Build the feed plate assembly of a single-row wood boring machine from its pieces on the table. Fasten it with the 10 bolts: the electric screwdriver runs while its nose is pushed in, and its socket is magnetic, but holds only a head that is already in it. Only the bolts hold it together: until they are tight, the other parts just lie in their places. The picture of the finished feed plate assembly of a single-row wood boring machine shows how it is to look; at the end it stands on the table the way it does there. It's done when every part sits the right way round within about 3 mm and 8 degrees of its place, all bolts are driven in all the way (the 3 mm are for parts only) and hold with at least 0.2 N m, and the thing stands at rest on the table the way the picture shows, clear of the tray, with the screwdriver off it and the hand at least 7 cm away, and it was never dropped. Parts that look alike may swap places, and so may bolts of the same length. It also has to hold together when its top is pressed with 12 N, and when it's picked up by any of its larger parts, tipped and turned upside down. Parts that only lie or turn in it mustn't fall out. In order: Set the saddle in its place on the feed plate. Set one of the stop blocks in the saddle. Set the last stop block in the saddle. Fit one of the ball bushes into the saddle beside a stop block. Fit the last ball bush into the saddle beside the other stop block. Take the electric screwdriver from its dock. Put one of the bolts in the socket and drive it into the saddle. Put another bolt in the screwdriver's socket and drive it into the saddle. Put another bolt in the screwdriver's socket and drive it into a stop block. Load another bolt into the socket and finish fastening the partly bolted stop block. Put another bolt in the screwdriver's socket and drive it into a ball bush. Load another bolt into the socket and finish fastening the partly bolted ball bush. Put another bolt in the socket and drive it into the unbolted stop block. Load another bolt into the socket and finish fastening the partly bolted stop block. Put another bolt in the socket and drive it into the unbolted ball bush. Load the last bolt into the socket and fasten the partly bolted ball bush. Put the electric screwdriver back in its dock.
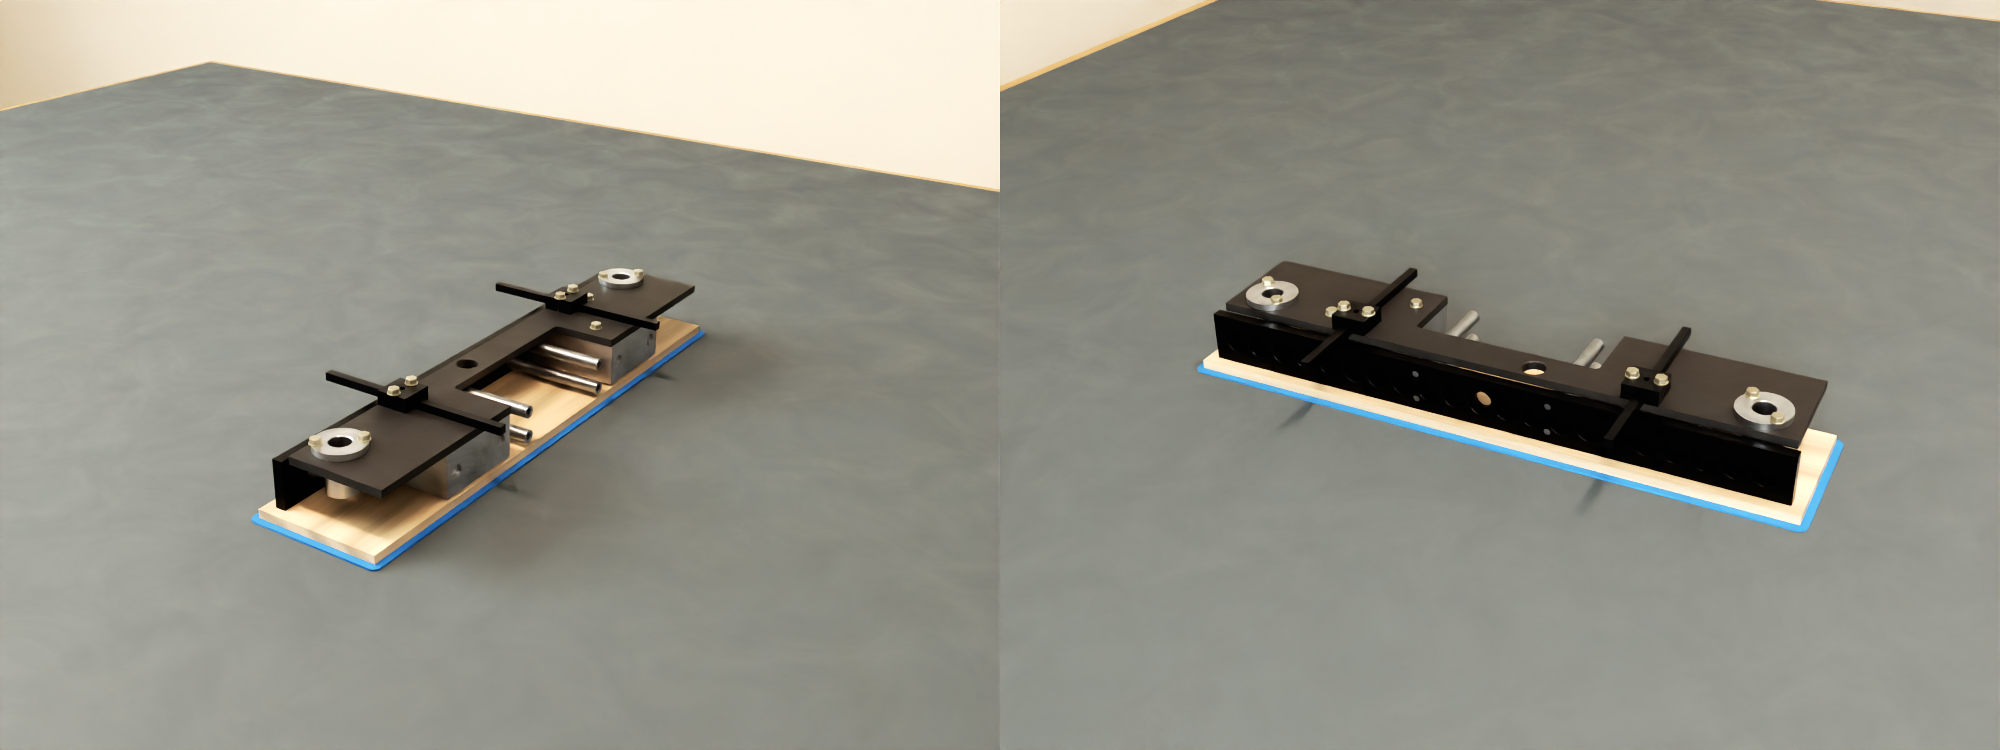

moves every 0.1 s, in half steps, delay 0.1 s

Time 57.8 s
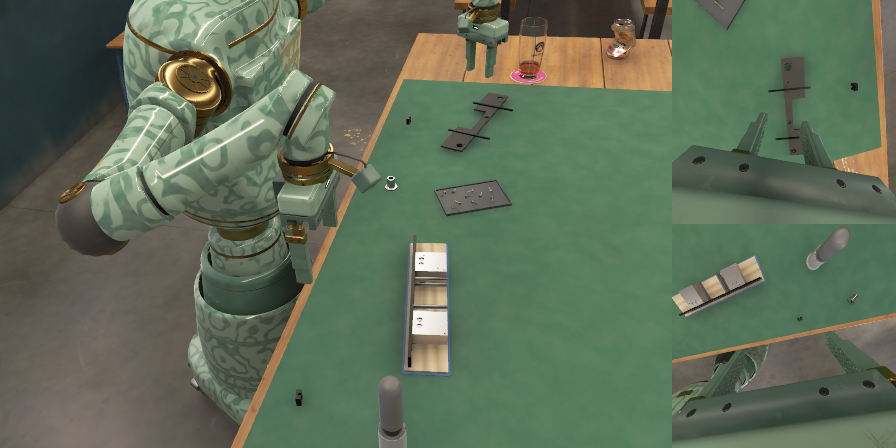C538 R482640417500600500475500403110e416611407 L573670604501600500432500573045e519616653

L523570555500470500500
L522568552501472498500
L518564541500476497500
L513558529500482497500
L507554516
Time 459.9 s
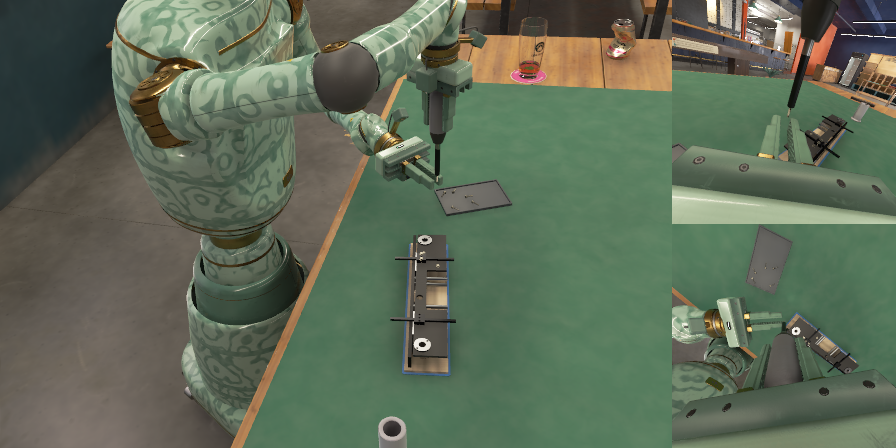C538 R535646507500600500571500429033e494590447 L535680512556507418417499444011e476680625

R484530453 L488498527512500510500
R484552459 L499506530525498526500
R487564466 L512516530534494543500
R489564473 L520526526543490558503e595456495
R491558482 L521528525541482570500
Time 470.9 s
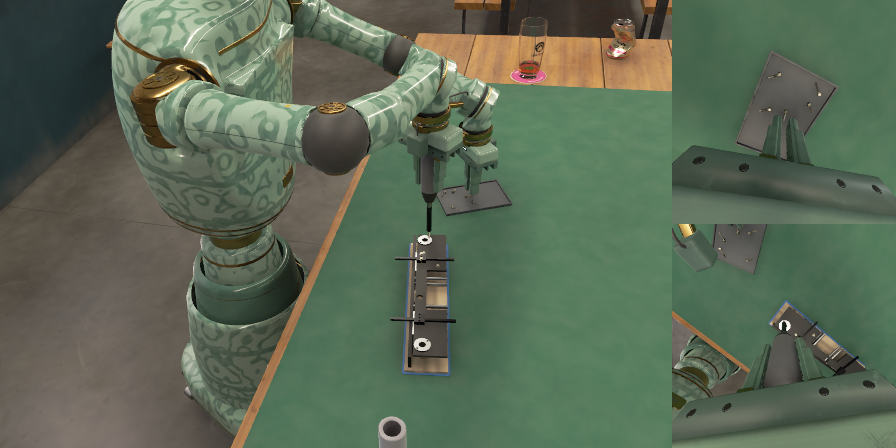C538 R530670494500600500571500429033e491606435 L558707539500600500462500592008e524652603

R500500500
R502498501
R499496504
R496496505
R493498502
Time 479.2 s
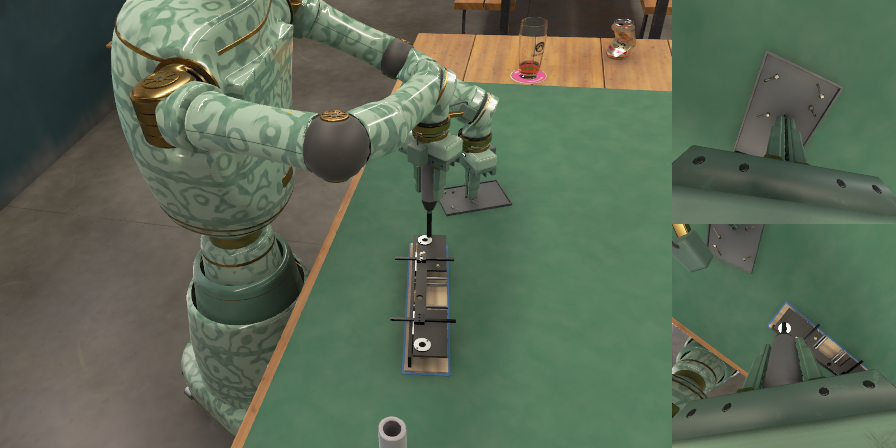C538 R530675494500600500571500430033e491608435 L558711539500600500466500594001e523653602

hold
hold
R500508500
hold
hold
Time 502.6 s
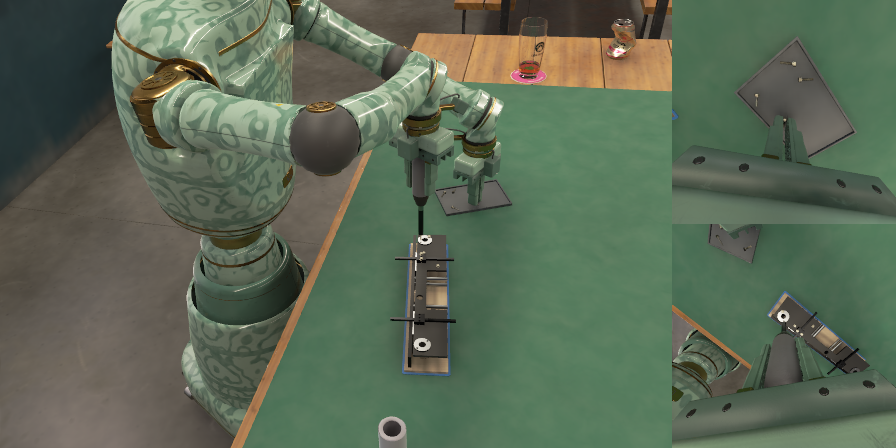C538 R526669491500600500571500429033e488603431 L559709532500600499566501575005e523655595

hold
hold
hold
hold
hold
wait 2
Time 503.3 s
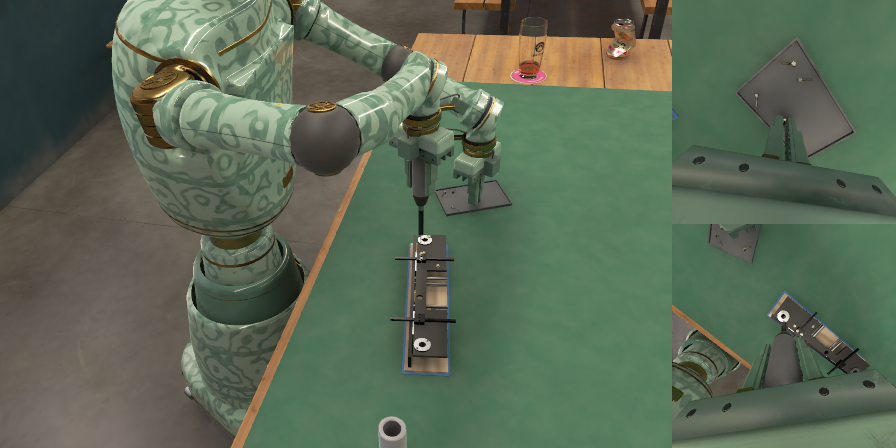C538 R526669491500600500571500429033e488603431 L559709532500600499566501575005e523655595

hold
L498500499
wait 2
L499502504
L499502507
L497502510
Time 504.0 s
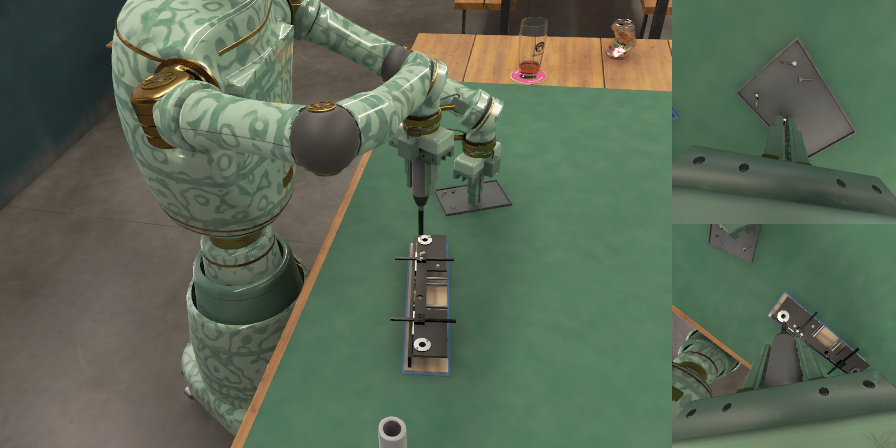C538 R526669491500600500571500429033e488603431 L559709532500600499566501575005e523655595

L497502510
L498502512
L498502509500500500505
L498502506
L499498502
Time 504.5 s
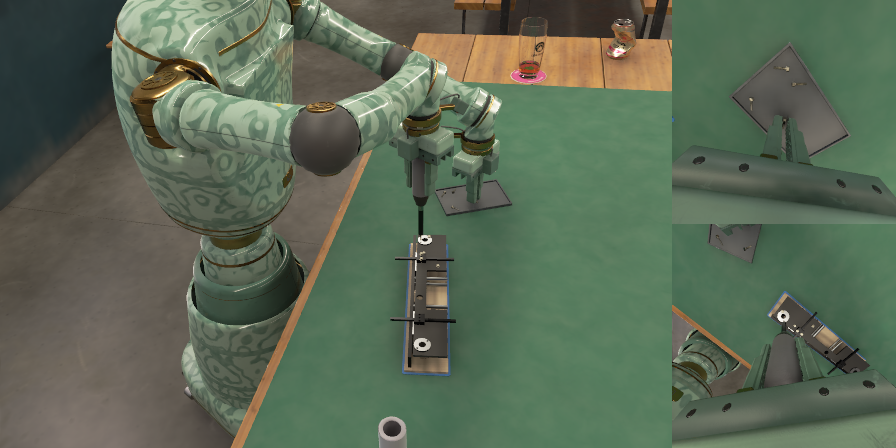C538 R526669491500600500571500429033e488603431 L559710534500600499566501575010e522655597

L500494500
L500492500
L501488498
L503486497500500500503
L504490495
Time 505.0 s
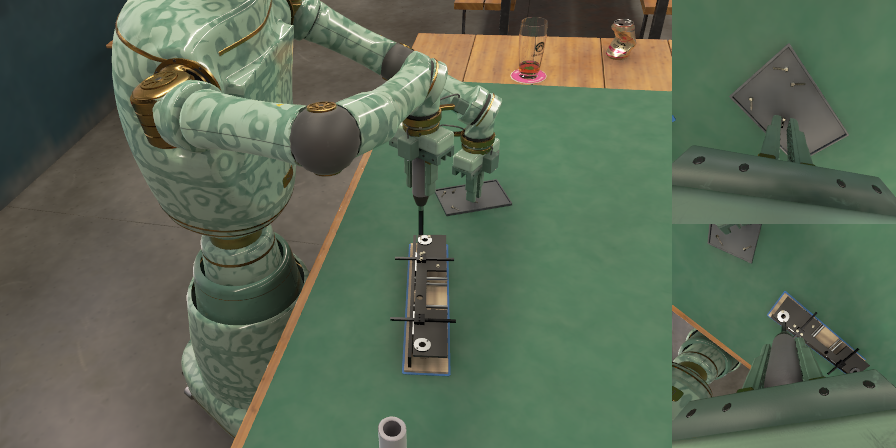C538 R526669491500600500571500429033e488603431 L559708534500600499566501575010e523654597

L507496495500500500496
hold
hold
hold
hold
hold
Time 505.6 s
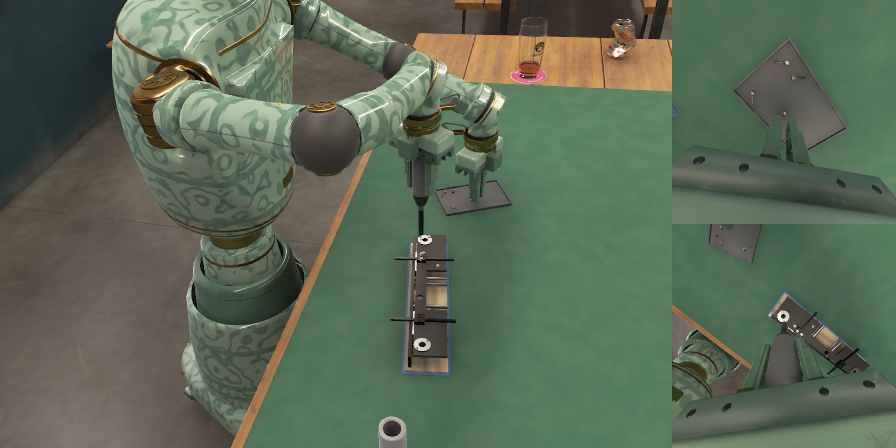C538 R526669491500600500571500429033e488603431 L560707533500600499566501575008e523653596

hold
hold
hold
hold
hold
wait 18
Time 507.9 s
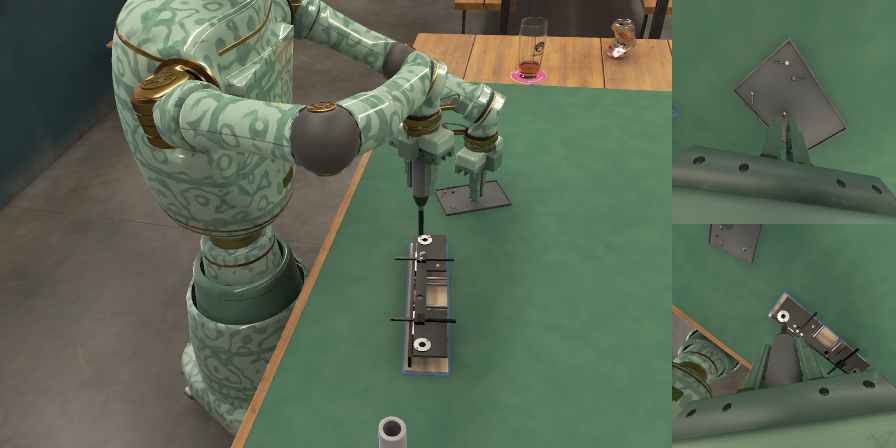C538 R526669491500600500571500429033e488603431 L560707533500600499566501575008e523653596

hold
hold
hold
hold
hold
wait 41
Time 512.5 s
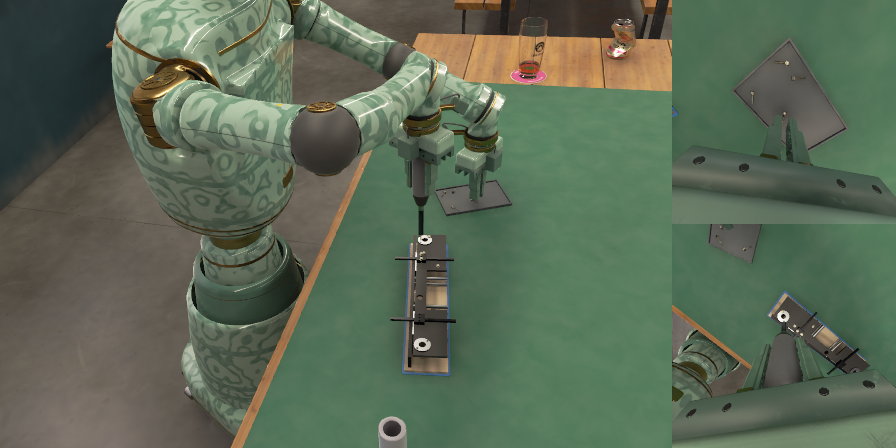C538 R526669491500600500571500429033e488603431 L560707533500600499566501575008e523653596

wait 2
R497500500
R497502500
R498504499
R500504500
R500502500
R500500500
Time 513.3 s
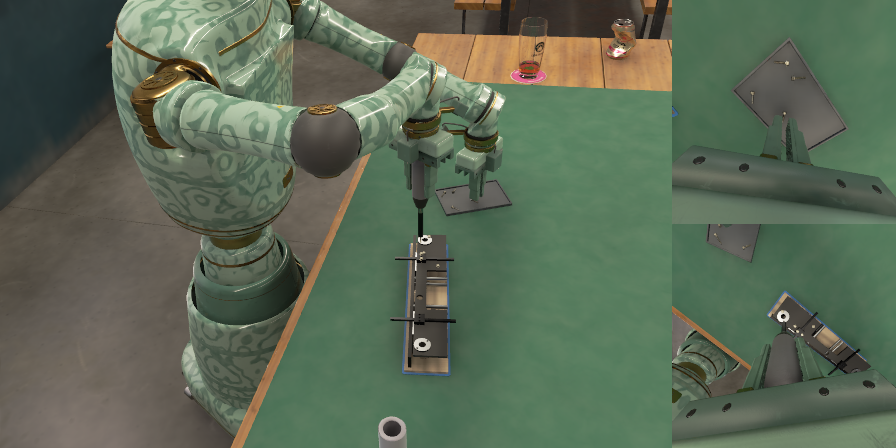C538 R526671491500600500571500429033e488604431 L560707533500600499566501575008e523653596

R500498500
R500498503
R497498503
R495496503
R494496501
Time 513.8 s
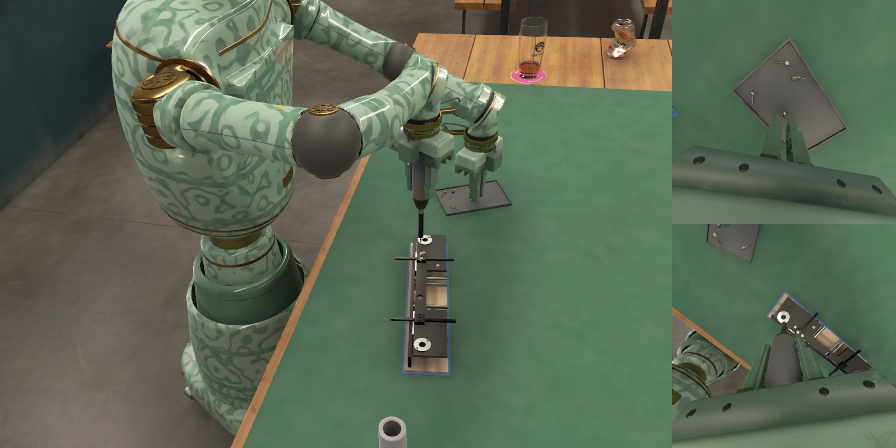C538 R526671491500600499571500429033e488604431 L560707533500600499566501575008e523653596

R495498496
R498498496
R503498497
R504498498
R503498503
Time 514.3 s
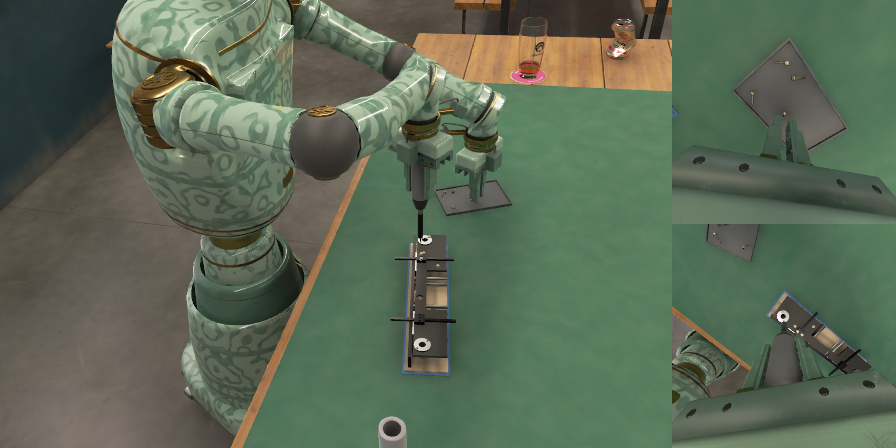C538 R526671490500600500571500429033e488604430 L560707533500600499566501575008e523653596

R499496504
R493496502
R494498501
hold
R500500500
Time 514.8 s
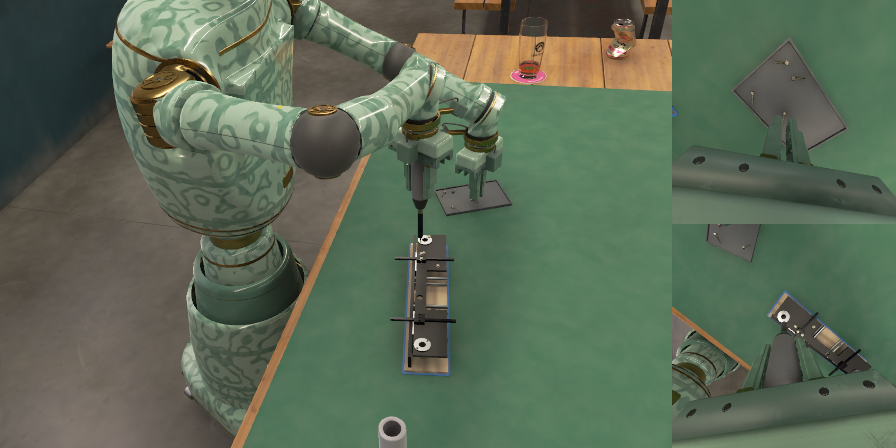C538 R525671491501600500571499430033e488604431 L560707533500600499566501575008e523653596

R500500500
R498502499
R497502500
R497504500
R498504499
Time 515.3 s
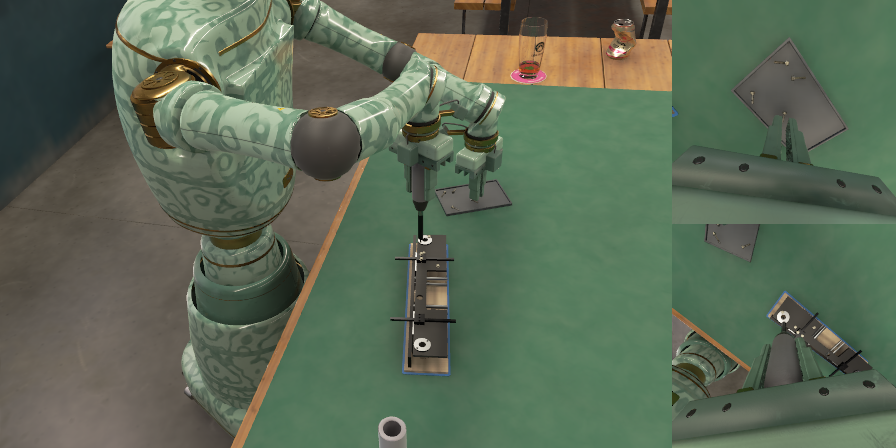C538 R525672491500600500571500429033e488605431 L560707533500600499566501575008e523653596

R500504500
R499504502
R497506500
R498508499
R498508499
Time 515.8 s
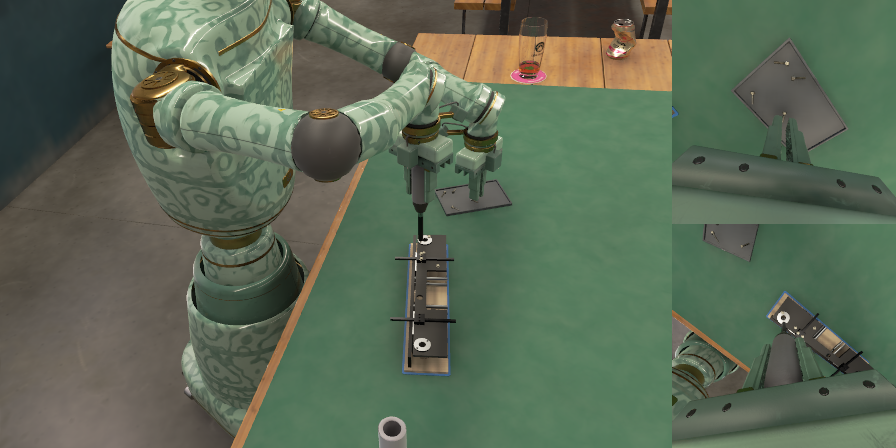C538 R526673491501600500571499429033e488605431 L560707533500600499566501575008e523653596

R500496500
hold
hold
hold
R497500500
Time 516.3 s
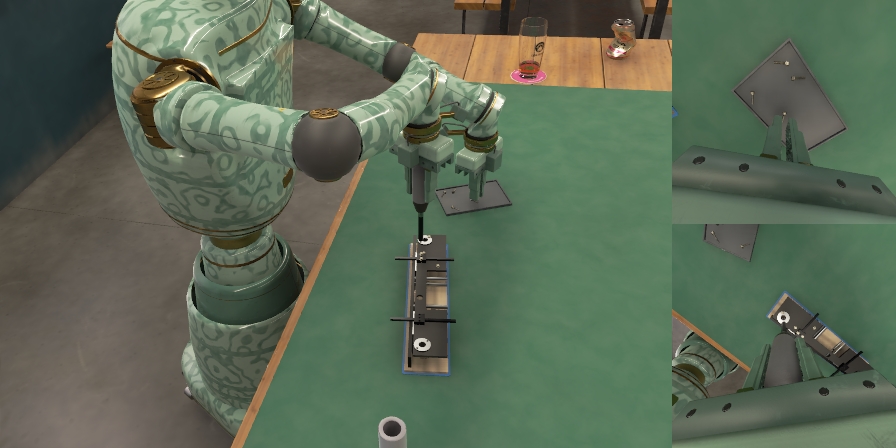C538 R526673491500600500571500429033e488605431 L560707533500600499566501575008e523653596

hold
hold
hold
R500502500
R500504500
hold
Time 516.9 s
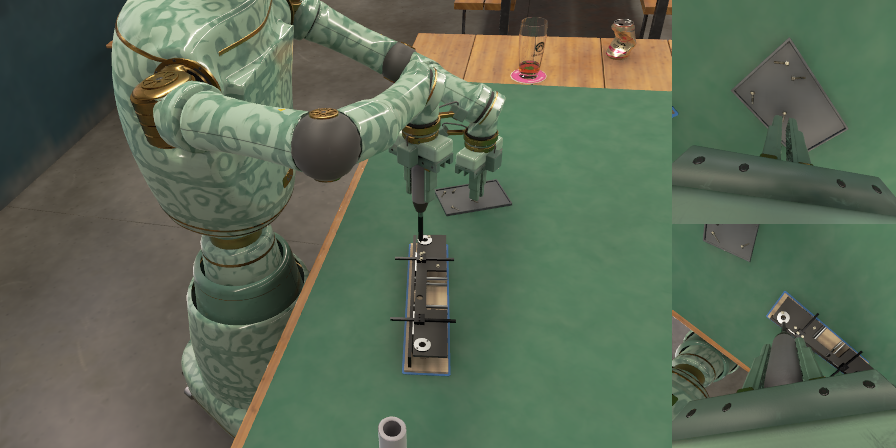C538 R526673491500600500571500429033e488605431 L560707533500600499566501575008e523653596

R497504500
hold
hold
hold
R500504500
R500506500
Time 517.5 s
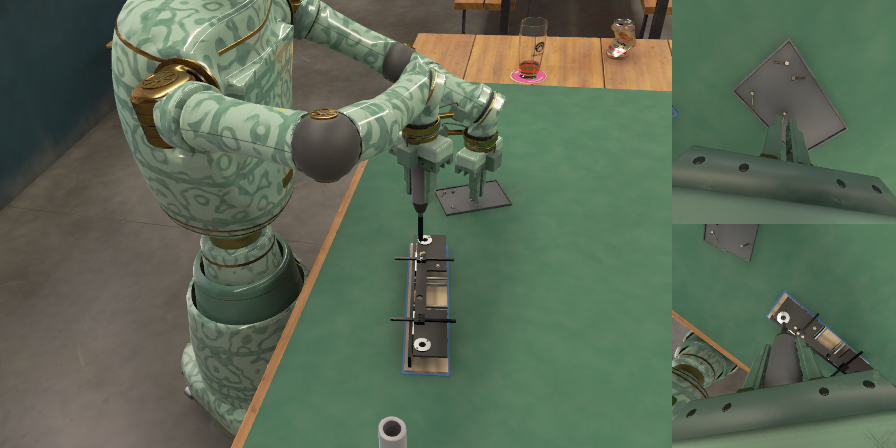C538 R526673491501600500571499429033e488605431 L560707533500600499566501575008e523653596

hold
R497506500
hold
L500502497500502500500
R498506499 L501506496
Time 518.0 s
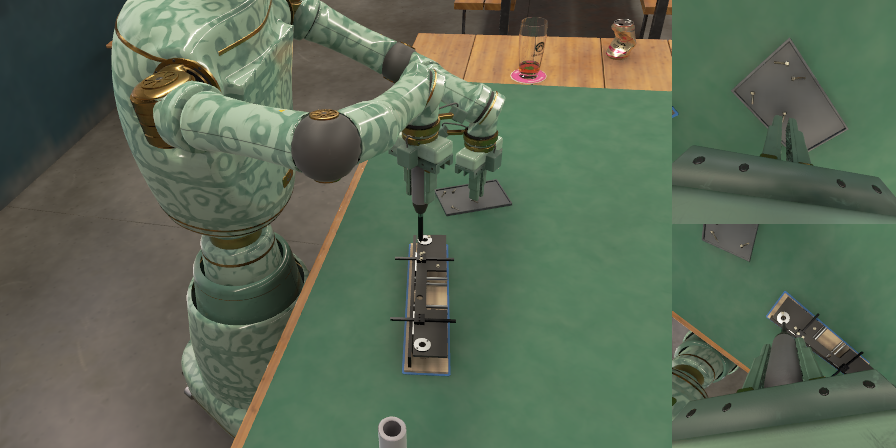C538 R525673491501600500571499429033e488606431 L560707533500600499566501575008e523654596

L500508497
R500506500 L500508500
L500510500
L500508500
R497508500 L500506500
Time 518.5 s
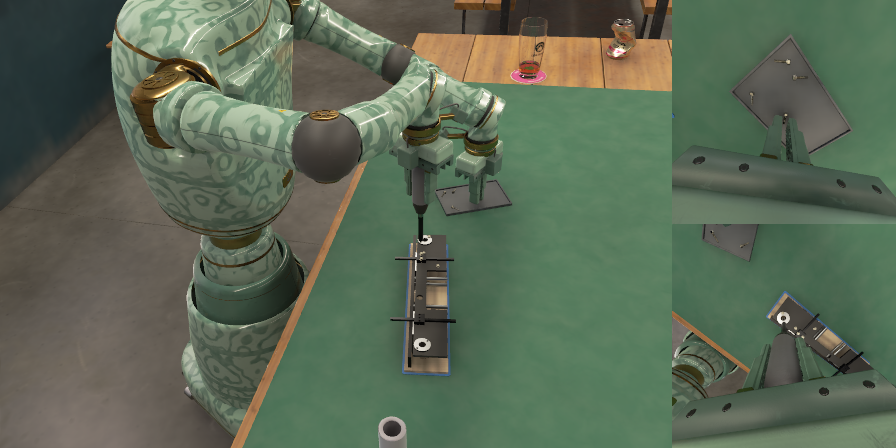C538 R526674491500600500571500429033e488606431 L560710533499600499567501574008e523655595

L500504500
L500504500
L500504500
L500504500
L500500500
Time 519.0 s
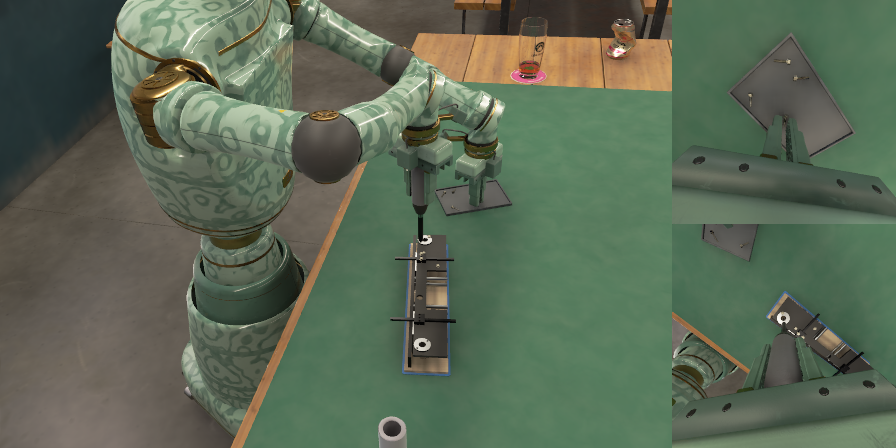C538 R525674491501600500571499429033e488606431 L560711533500600499567501574007e522655595

hold
hold
hold
hold
hold
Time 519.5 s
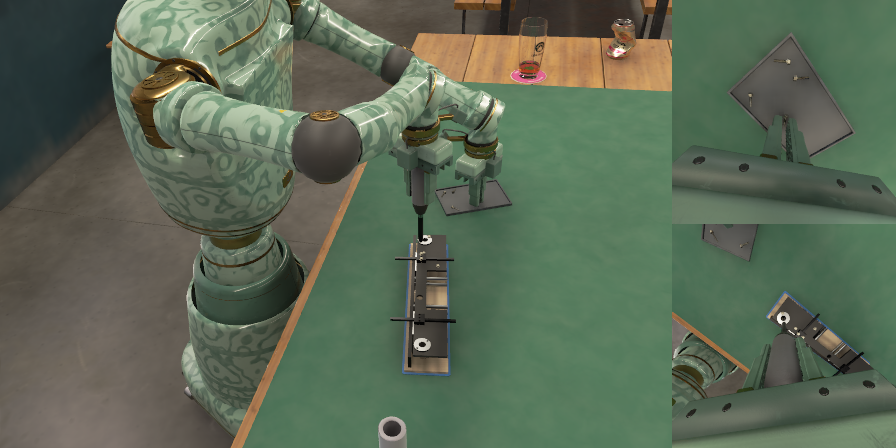C538 R525674491501600500571499429033e488606431 L560711533500600499567501574007e523655595

R498506499
hold
R500508500 L500500500500500500492
hold
hold
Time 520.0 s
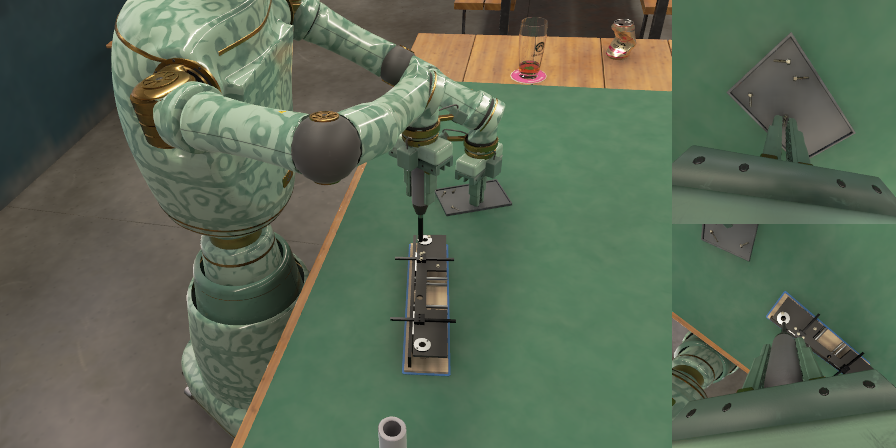C538 R526674491500600500571500429033e488606431 L560711533500600499567501574001e523655595

hold
hold
hold
hold
R498508499
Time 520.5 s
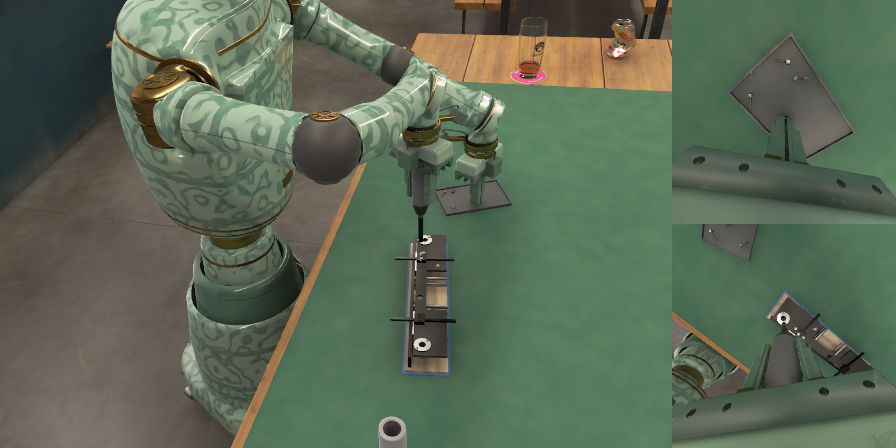C538 R526674491500600500571500429033e488606431 L560711533500600499567501574001e523655595

hold
hold
hold
hold
hold
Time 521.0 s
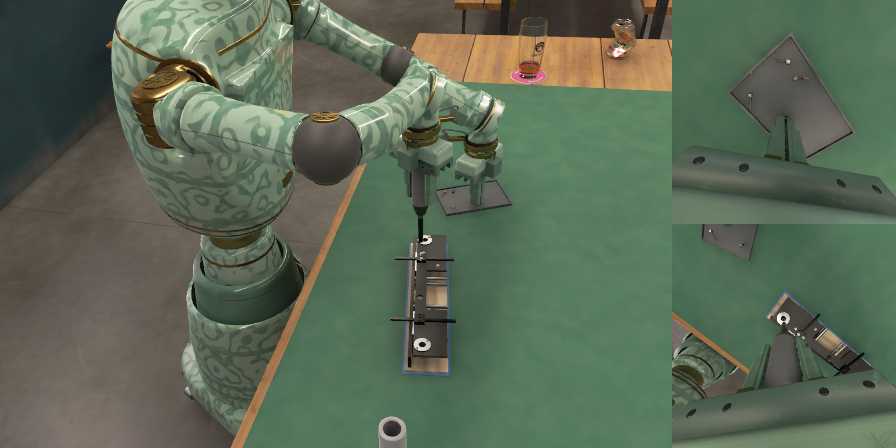C538 R526675491500600500571500429033e488606431 L560711533500600499567501574001e523655595

hold
R497508500
hold
hold
R500506500
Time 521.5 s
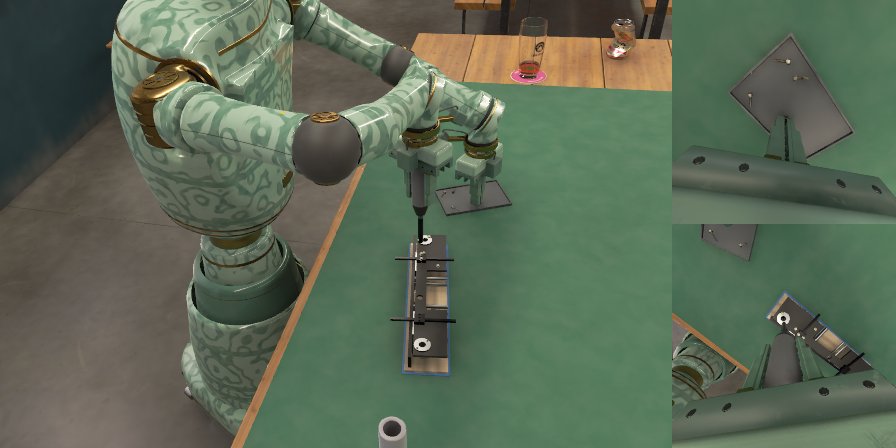C538 R525675491501600500571499429033e488606431 L560711533500600499567501574001e523655595

hold
hold
hold
hold
R498508499
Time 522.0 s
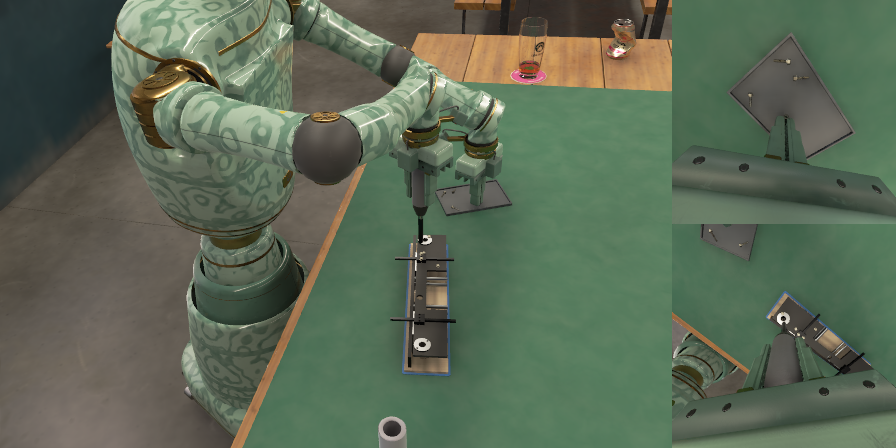C538 R526675491500600500571500429033e488606431 L560711533500600499567501574001e523655595

hold
hold
hold
hold
hold
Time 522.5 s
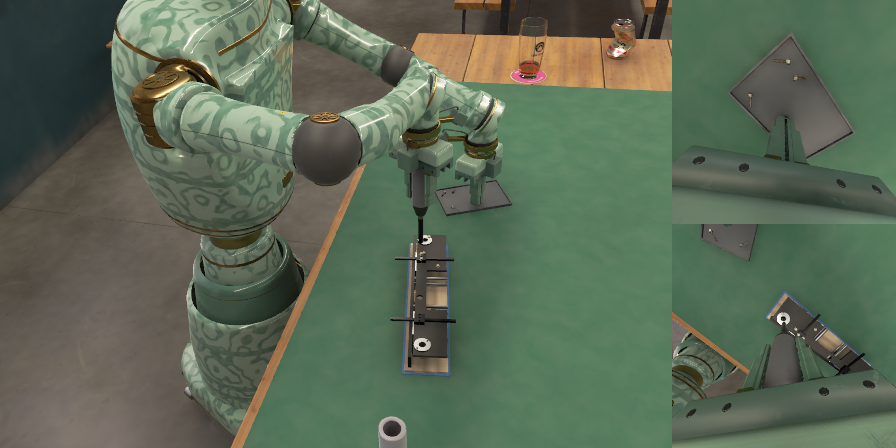C538 R526675491500600500571500430033e488607431 L560711533500600499567501574001e523655595

hold
hold
hold
hold
hold
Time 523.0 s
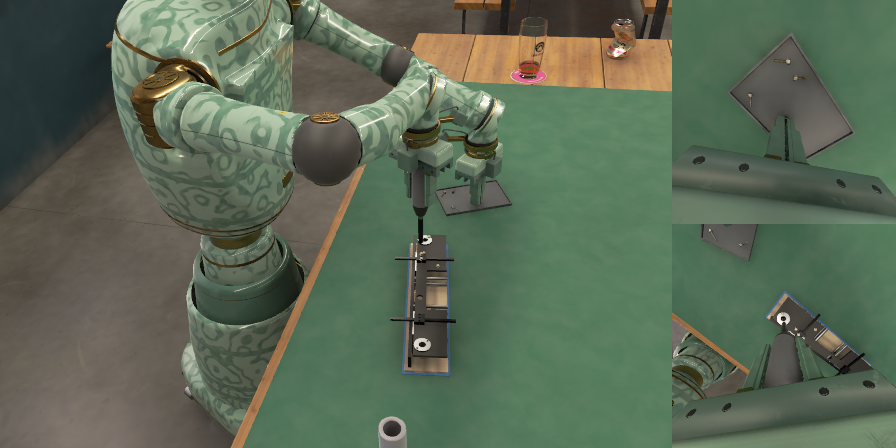C538 R526675491501600500571500430033e488607431 L560711533500600499567501574001e523655595

R499508502
hold
hold
hold
hold
hold
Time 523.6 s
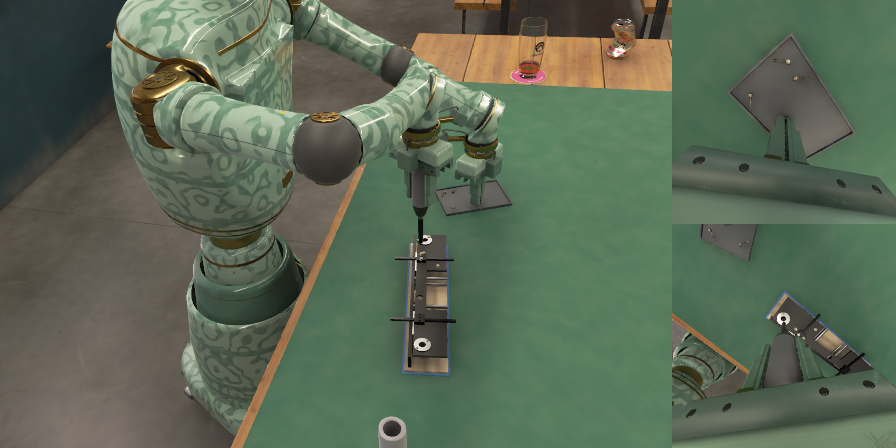C538 R526675491500600499571499429033e489607431 L560711533500600499567501574001e523655595

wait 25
R498504499 L499496502
R498498499 L497488500
R498488499 L498478499
R497474500 L498466496496494502500
R500456503 L494458492489484504500
R505438509 L483462486478468508500
